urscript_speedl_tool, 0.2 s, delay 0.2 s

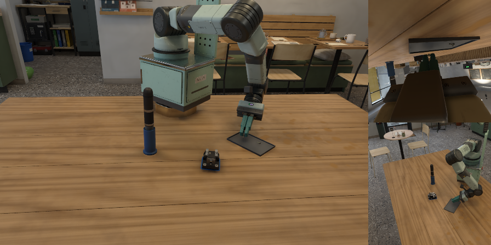R 235 472 865, -32 57 -75, 92 0 -39, 6. Camera 508, 1 45 89, 100 -3 0

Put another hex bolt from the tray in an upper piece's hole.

speedl(in_tool([-0.065, -0.011, 0.031, 0.80, 0.56, 0.80]), a=5)
rq_move(255)
